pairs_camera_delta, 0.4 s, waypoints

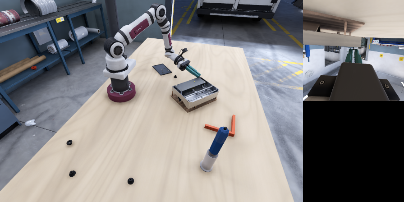R 287 -160 933, 68 65 -33, 71 -47 52, 6. Camera 591, 0 -75 -66

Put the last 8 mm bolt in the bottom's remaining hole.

position x=+0 y=+1 z=+2 grip=-1
